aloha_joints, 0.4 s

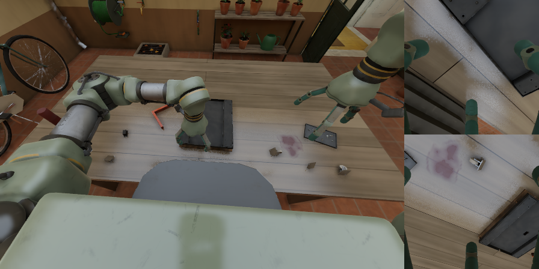R joints 102 68 -84 120 -123 128 98, 389 -345 1021, 0 0 -100, 0 100 0, 142, tips 0 -82 147, 71 41 147, -71 41 147. L joints 78 22 -85 122 -140 119 46, 373 50 872, 0 1 -100, 98 -21 0, 108, tips 0 62 147, 54 -31 147, -54 -31 147. Torso joints 335. Base. Camera 95 3 1355, 53 4 -85, 7 -100 0
[1.355, 0.389, -1.490, 2.131, -2.446, 2.071, 0.810, 0.76, 0.000, 0.062, 0.147, 0.054, -0.031, 0.147, -0.054, -0.031, 0.147, 1.772, 1.186, -1.467, 2.096, -2.151, 2.229, 1.712, 1.00, 0.000, -0.082, 0.147, 0.071, 0.041, 0.147, -0.071, 0.041, 0.147, 0.335, 0.000, 0.000, 0.000]

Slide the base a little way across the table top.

[1.270, 0.336, -1.499, 2.165, -2.546, 2.106, 1.052, 0.77, 0.000, 0.063, 0.147, 0.055, -0.032, 0.147, -0.055, -0.032, 0.147, 1.774, 1.184, -1.468, 2.096, -2.152, 2.231, 1.712, 1.00, 0.000, -0.082, 0.147, 0.071, 0.041, 0.147, -0.071, 0.041, 0.147, 0.335, 0.000, 0.000, 0.000]
